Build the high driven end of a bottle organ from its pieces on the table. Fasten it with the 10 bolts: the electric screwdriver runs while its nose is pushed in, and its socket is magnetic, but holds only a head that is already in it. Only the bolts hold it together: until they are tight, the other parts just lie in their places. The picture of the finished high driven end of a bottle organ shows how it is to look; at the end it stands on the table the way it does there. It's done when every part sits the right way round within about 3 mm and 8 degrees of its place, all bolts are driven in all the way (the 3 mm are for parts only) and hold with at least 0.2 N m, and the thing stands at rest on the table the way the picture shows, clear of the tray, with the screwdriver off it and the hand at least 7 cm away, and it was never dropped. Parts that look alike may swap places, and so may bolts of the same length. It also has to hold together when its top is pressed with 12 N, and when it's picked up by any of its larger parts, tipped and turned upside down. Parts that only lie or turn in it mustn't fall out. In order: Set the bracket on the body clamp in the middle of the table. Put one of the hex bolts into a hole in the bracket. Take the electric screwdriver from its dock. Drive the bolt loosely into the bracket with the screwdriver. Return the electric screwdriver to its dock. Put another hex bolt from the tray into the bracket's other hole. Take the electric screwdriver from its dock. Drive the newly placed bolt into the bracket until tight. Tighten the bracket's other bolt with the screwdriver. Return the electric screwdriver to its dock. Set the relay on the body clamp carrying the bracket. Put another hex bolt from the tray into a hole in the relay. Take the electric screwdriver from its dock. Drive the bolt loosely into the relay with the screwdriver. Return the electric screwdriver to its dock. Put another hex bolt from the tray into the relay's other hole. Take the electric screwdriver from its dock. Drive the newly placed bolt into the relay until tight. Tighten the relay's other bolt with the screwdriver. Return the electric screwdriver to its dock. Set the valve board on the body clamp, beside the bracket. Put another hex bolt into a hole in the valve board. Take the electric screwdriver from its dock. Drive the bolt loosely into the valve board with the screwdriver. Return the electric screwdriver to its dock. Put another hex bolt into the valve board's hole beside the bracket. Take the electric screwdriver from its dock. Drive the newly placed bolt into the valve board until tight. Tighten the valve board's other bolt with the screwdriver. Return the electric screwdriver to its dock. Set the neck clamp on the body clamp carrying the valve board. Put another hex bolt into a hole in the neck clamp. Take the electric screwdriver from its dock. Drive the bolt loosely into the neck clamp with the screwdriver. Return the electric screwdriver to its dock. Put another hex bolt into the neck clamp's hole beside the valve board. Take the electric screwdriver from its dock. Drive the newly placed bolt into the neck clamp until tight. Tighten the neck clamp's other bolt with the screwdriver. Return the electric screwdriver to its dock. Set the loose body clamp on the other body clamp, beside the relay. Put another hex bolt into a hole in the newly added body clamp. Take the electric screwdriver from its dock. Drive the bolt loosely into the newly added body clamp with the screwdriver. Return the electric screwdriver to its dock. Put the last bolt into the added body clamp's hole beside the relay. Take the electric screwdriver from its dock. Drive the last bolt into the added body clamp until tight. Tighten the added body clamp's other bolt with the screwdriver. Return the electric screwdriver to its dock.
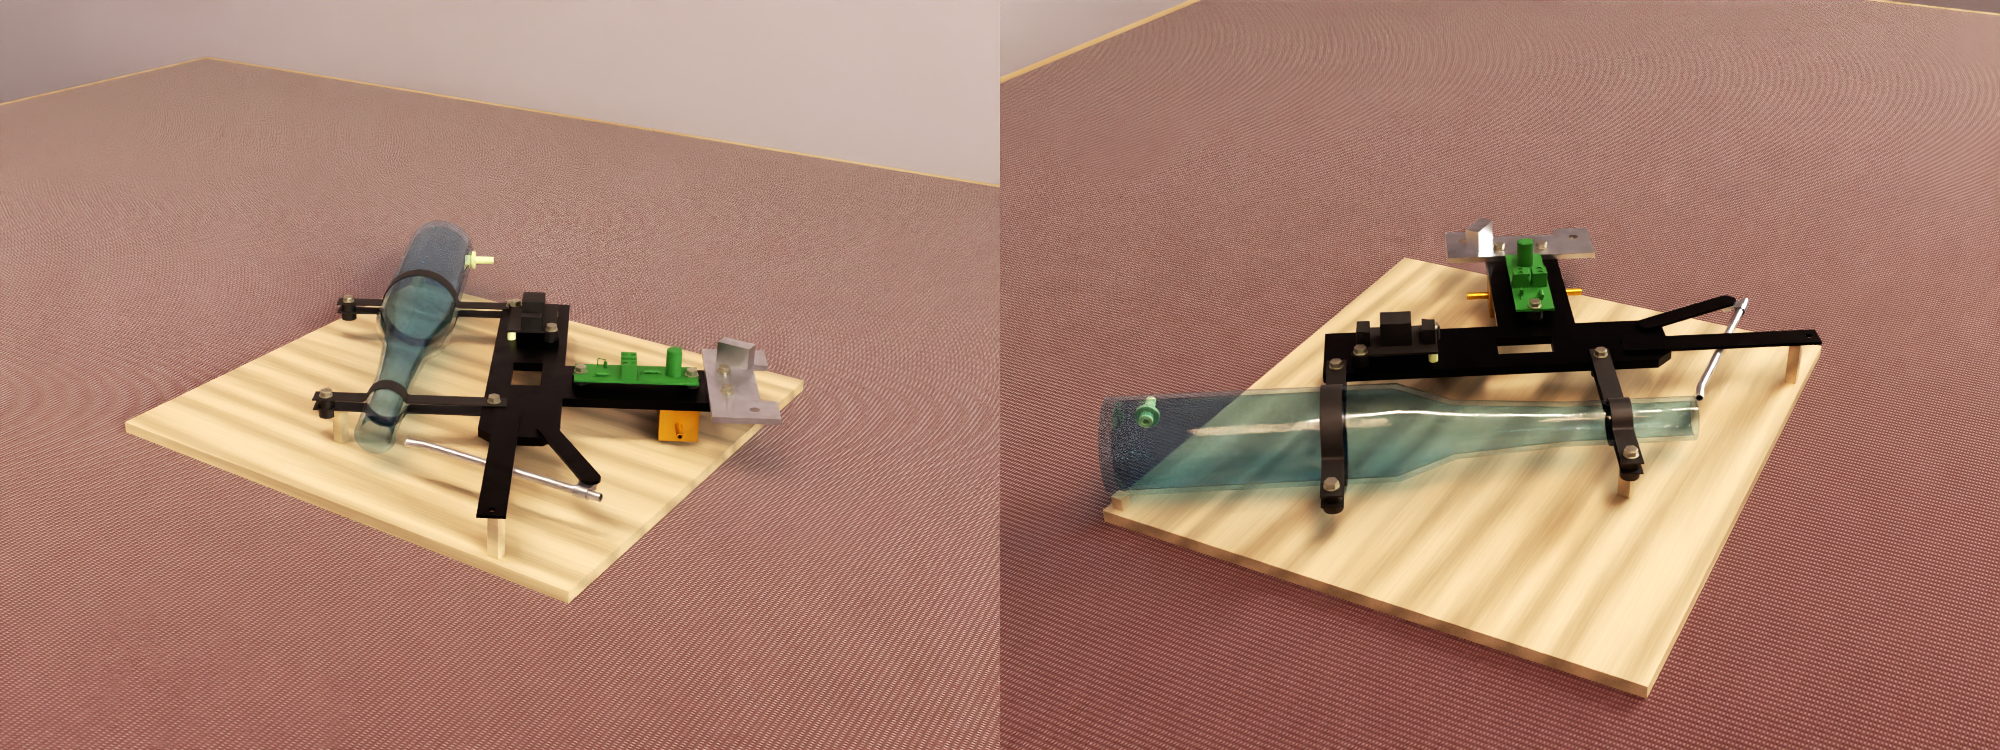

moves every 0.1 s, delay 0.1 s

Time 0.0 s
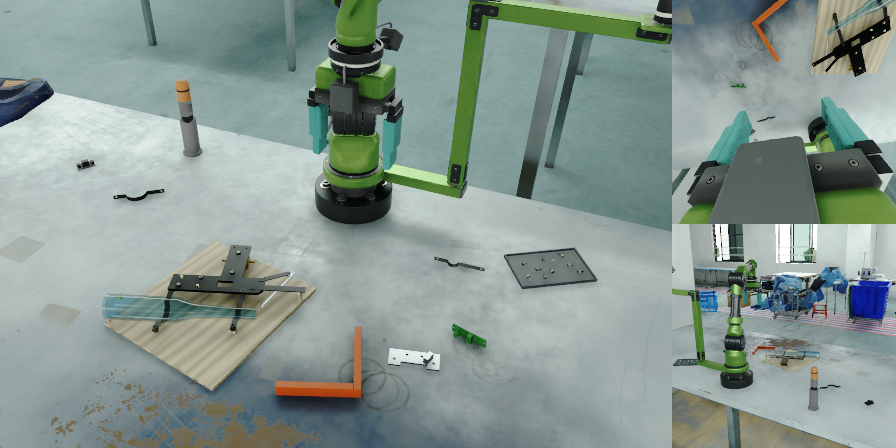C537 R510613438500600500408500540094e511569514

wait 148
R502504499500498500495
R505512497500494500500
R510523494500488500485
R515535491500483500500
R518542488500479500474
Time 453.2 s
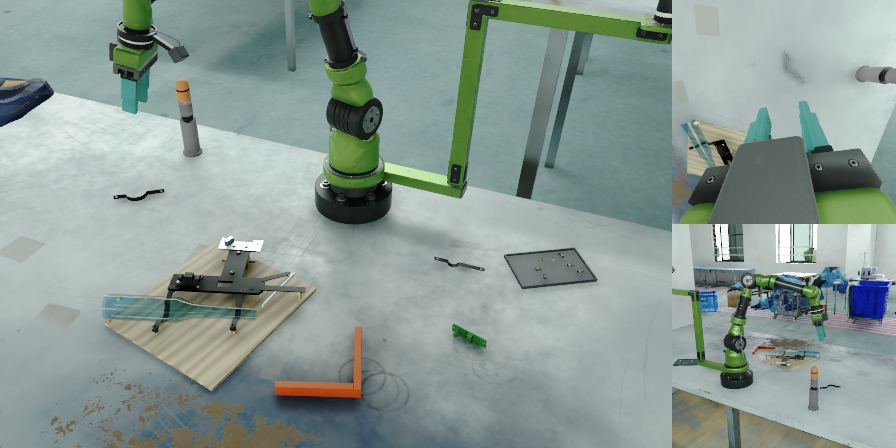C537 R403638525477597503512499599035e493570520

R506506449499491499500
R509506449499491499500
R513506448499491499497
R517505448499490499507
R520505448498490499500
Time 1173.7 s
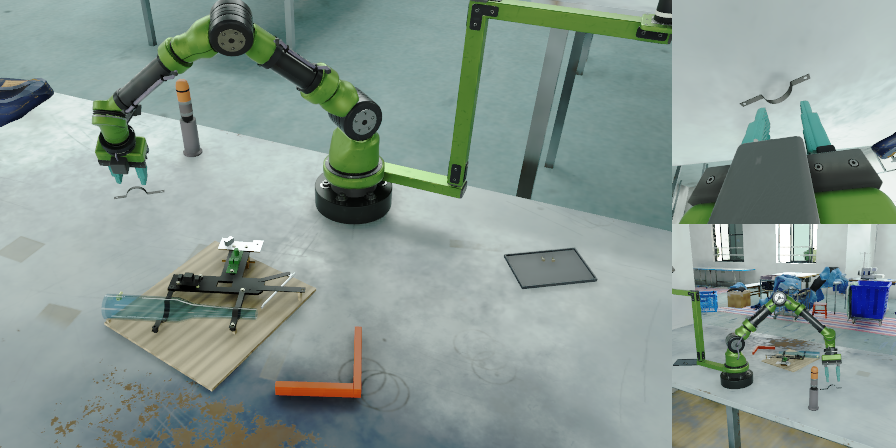C537 R389689540490591540401489502042e458593511

R499495499485537509494
R499495499485537507500
R499496499486537505497
R499496499487536503500
R499496499488534502500
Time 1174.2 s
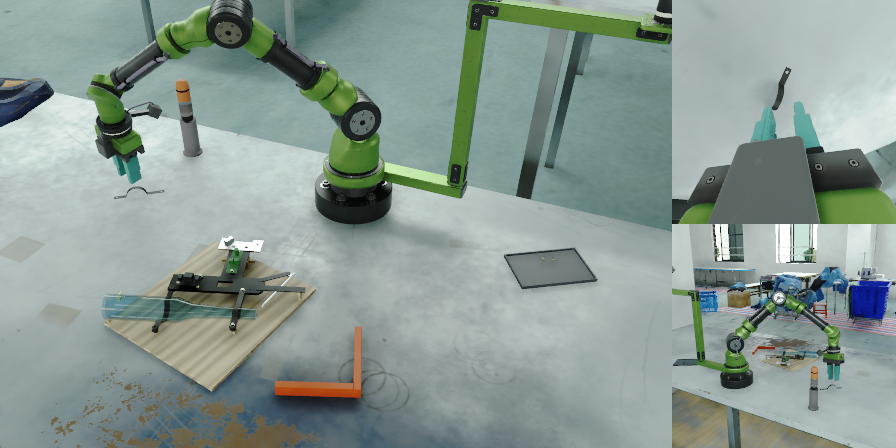C537 R388686540496598518428485568027e457592517

R498496499490530501500
R499497500492524500500
R499498499494516500500
R500499499496510500500
hold
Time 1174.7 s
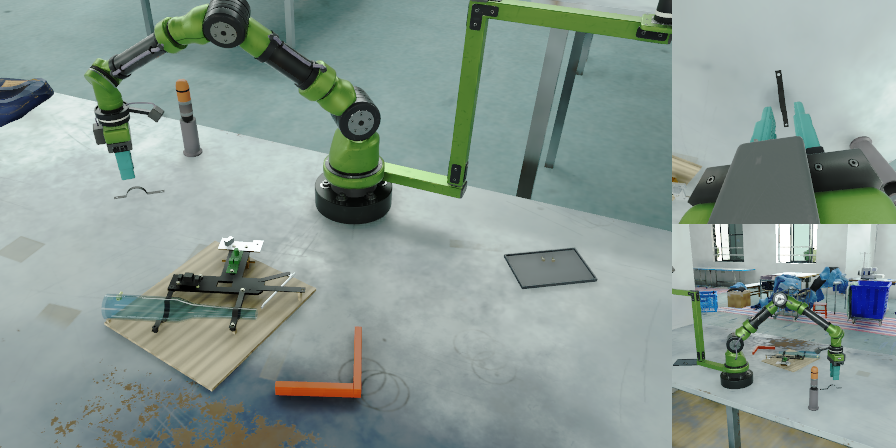C537 R387684539500600503468497595027e455593520

hold
hold
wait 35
R500500500500500500495
R501506500
R503513500500501500493
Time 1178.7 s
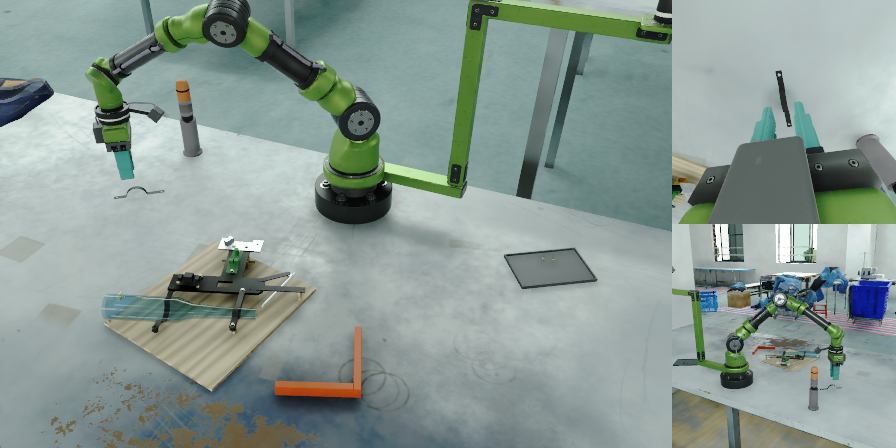C537 R387684539500600500473500596027e455593521

R504517500
R503516500
R501513501
R500512501
R500508501
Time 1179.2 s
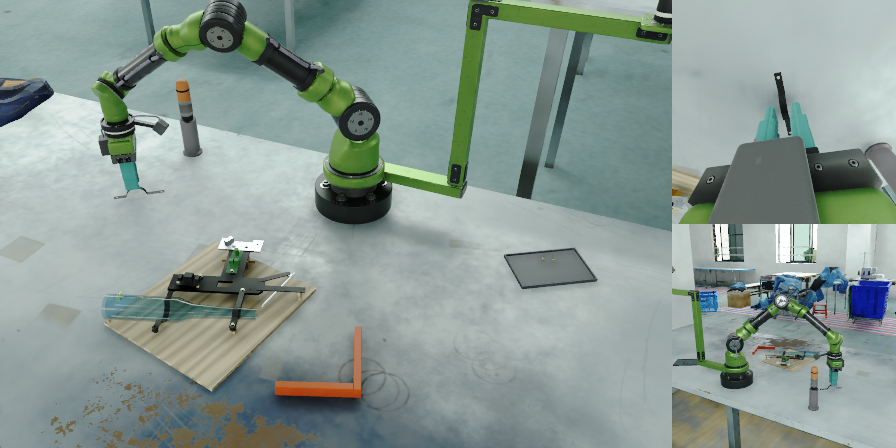C537 R389692539500600500474500597020e453595521

hold
R500500500
hold
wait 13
R501500500500500499500
R501501499499500499487
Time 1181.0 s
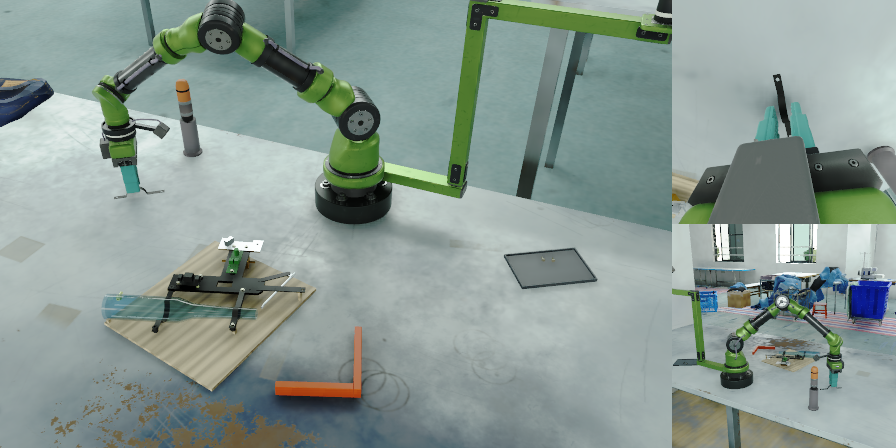C537 R389694539500600500474500597020e452596521

hold
R500500500
hold
hold
hold
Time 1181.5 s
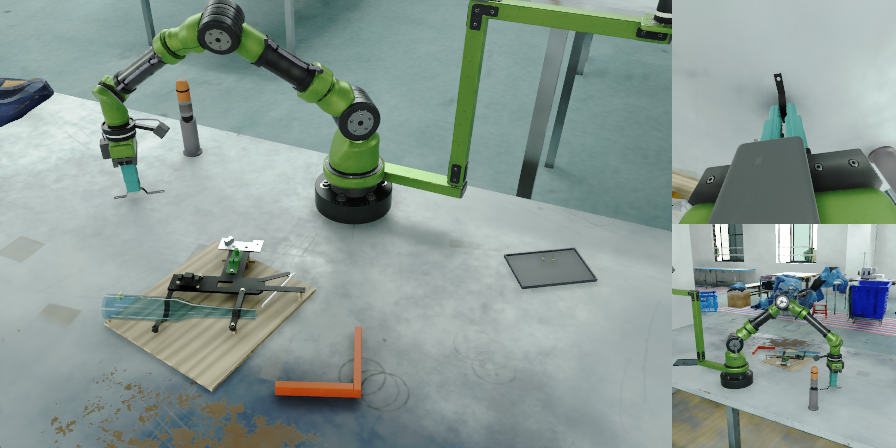C537 R389694539501600499474501597009e452596521

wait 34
R500494500
R501484500
R503480492500497500500
R508482480500492500500
R514485466500488500500
R518487457500485500500
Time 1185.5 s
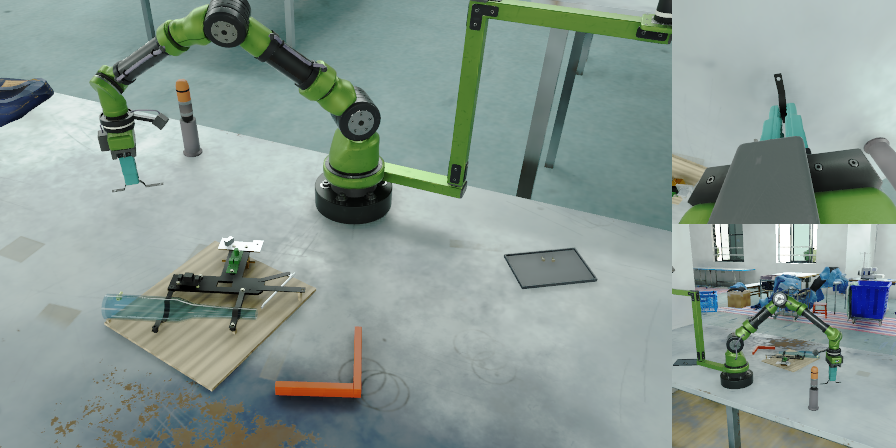C537 R391687535501600499469501595009e456592520

R520489452500483499500
R521490451500483499500
R520492451500483500500
R518495452500483500500
R516496452500482500500
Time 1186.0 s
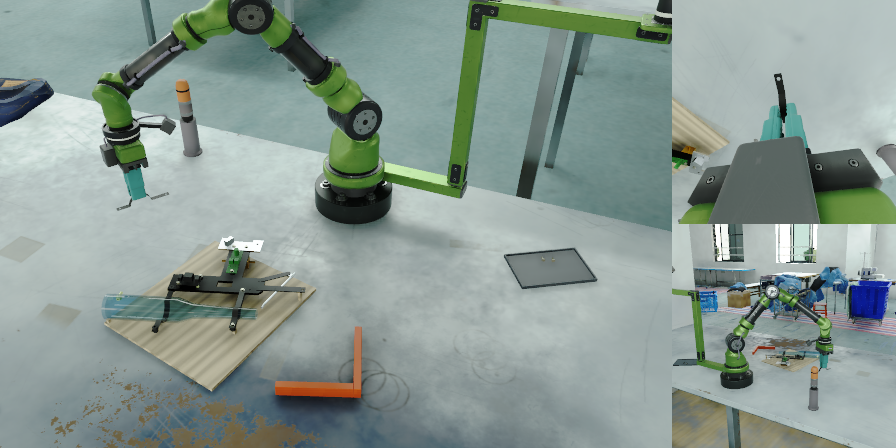C537 R400681513501600500445501584009e468584512

R517496451500482499500
R517496451500483499500
R517496451499483500500
R517496450499483500500
R518497449500482500500
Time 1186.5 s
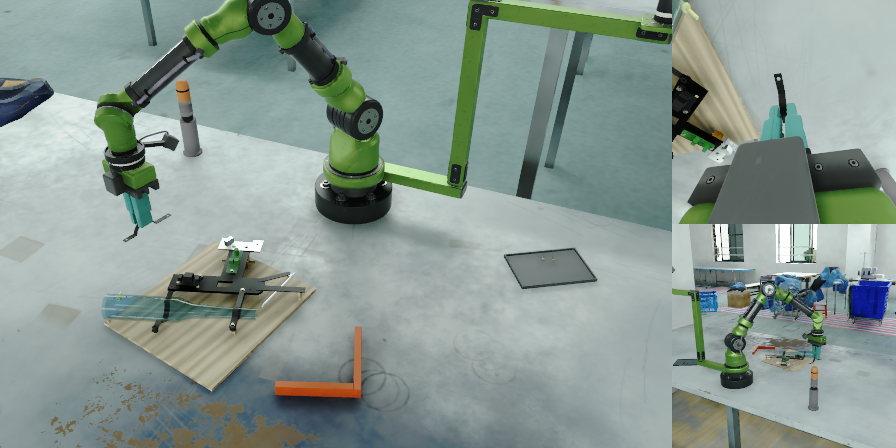C537 R411679485501600500419501559009e474582506

R519500449500482500500
R519501451500483500500
R518501453500483500500
R517501454499483500500
R515502458499485500500
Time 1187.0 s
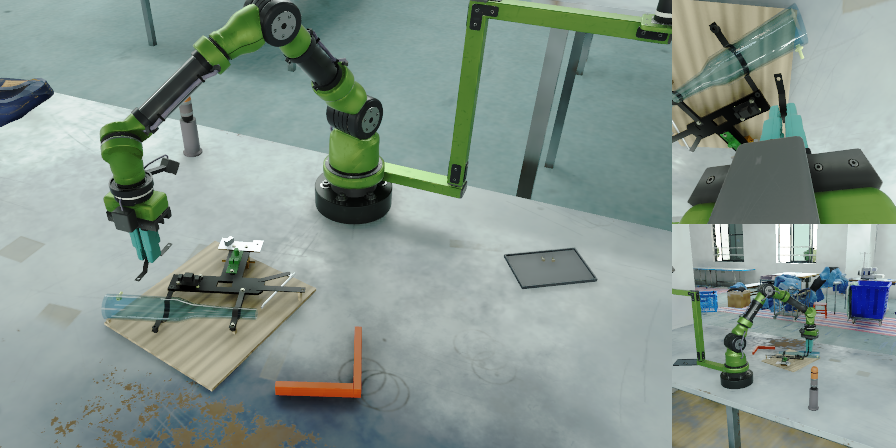C537 R421678461501600501406501533009e478585497

R514504464500487500500
R511504473500490500500
R508503482499494500500
R505501490499496500500
hold
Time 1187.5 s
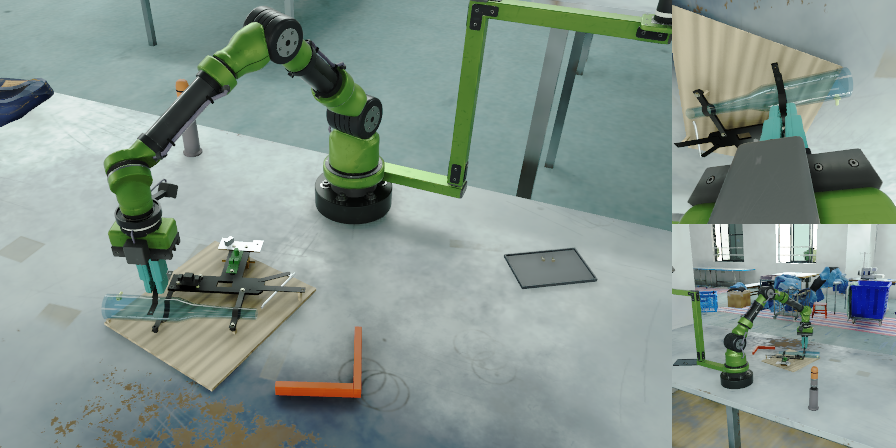C537 R429680442501600500400501509009e478589491

R500500500
hold
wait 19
R499503499
R499509499
R499512499
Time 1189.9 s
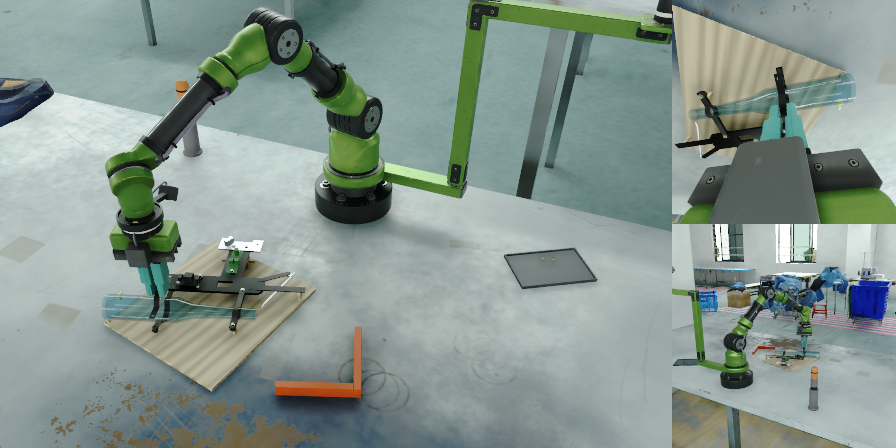C537 R429681441501600500400501507009e478589490

R500511500501501500500
R500507500
R500503499500500500500
hold
R500500500
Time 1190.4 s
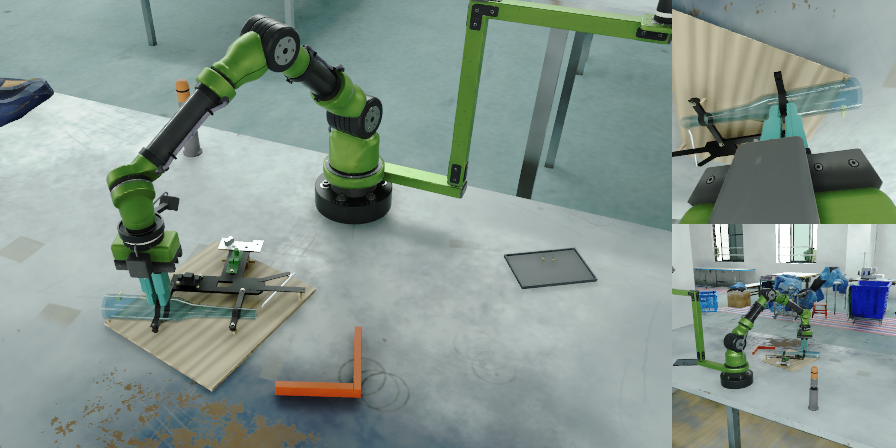C537 R429685440501600501400501508009e477591489

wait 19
R500501500
R500503500
R500504500
R500504500
hold
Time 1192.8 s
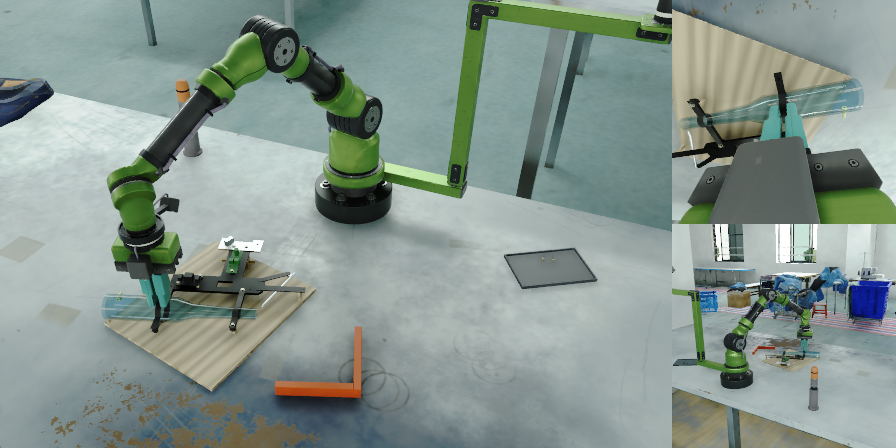C537 R429686440501600501400501508009e477592489

R500503500
R500502500500500500504
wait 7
R499502501
Re495500504
hold
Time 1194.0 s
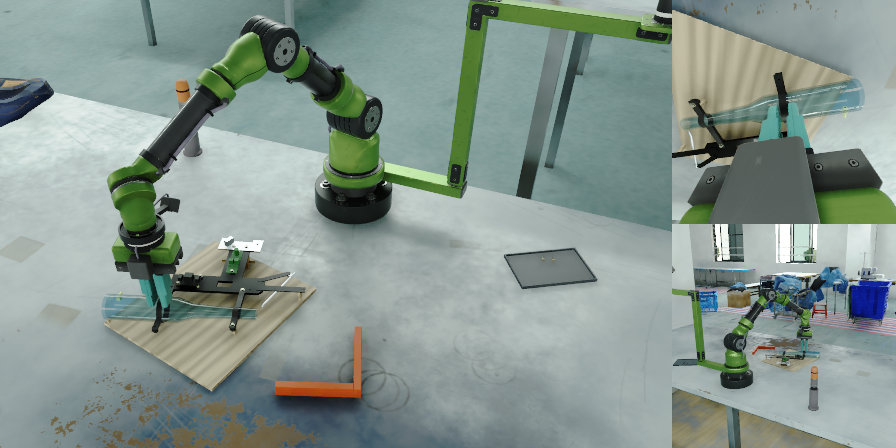C537 R429686440501600500400501508013e477592488

hold
hold
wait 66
R499497500
R499489500
R502483498
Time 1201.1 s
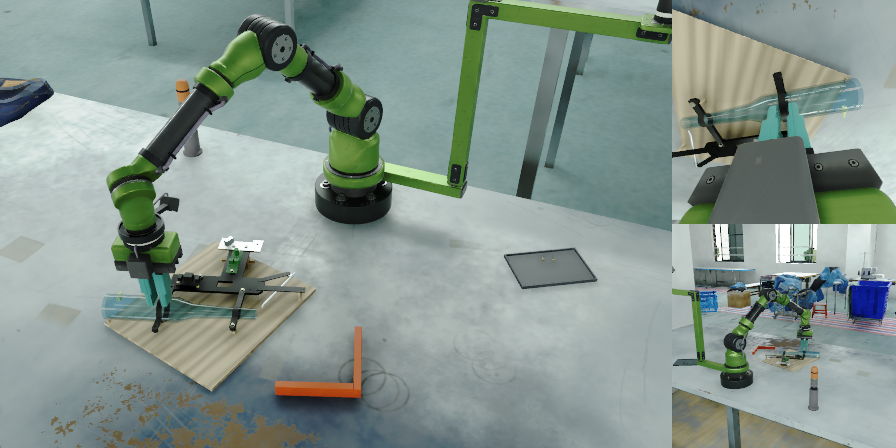C537 R429685440501600501400501508013e476591490

R507482498
R516488495
R530496492499501500500
R541501490
R546501490499501500500
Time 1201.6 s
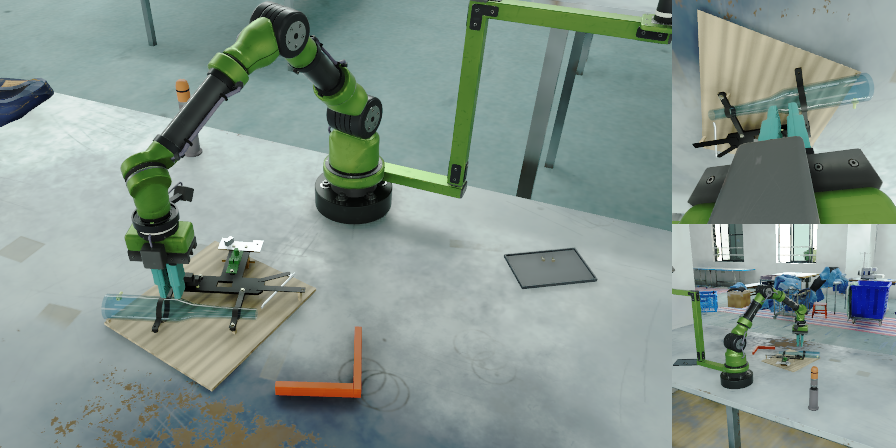C537 R438679438501600499400501508013e481587491

R549500491499501500500
R551500491499501500500
R551501492499501500500
R550501494499500500500
R550501496498500500500
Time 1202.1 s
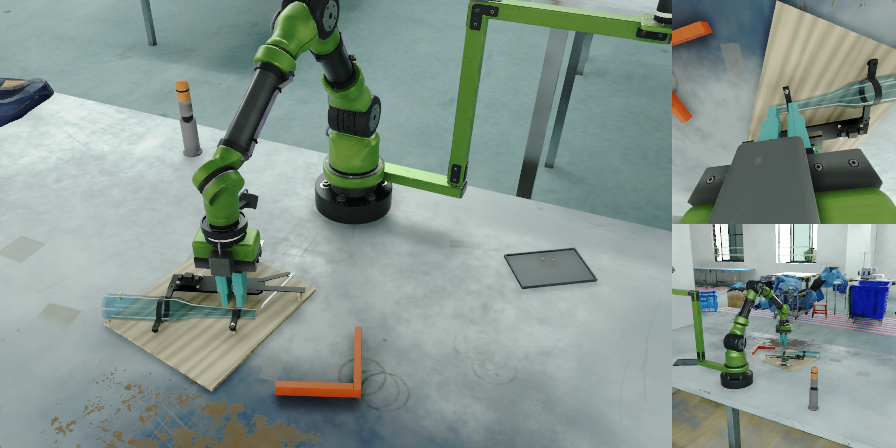C537 R465679434500600498401501510013e493581493

R550502498498501500500
R550503500499501500503
R550505501499501500500
R551506503
R553506505499501500496
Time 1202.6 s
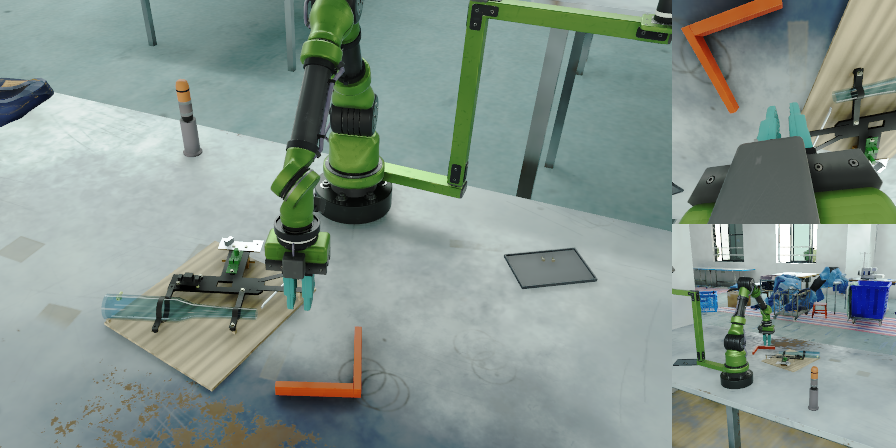C537 R491681434499600495401500511016e504576497

R553505505
R553504504499501500500
R552502505498501500505
R550502508
R548502510
